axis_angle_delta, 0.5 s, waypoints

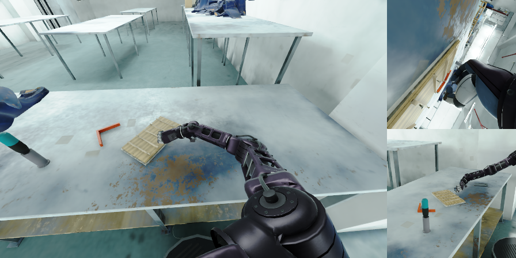R 615 -177 58, 91 18 -38, -23 97 -9, 6, tips 14 26 90, 15 52 91, 6 36 62, -8 34 55, -18 33 50. Base. Head -34 44. Camera 119 -48 583, 59 -40 -70, -56 -83 0

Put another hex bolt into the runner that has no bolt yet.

position: -0.1 0.0 0.6; rotation: 0.66 0.73 0.16 0.4; gripper: 0.5; thumb: 0.0 0.0 0.0; index: 0.0 0.0 0.0; middle: 0.0 0.0 0.0; ring: 0.0 0.0 0.0; little: 0.0 0.0 0.0
base: 0.0 0.0 0.0
